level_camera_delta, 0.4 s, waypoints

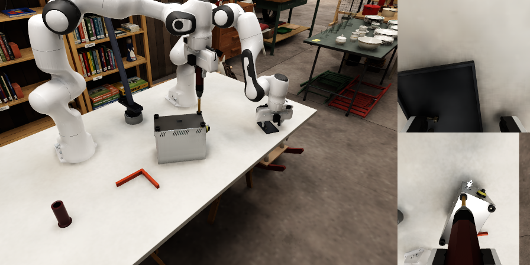R 7 453 1069, 0 100 0, 55 0 -83, 34. L 409 827 1235, 0 100 0, 99 0 14, 76. Camera 847, 0 58 81, 100 0 0

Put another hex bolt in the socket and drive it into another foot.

R500502500500500499490 L500498500
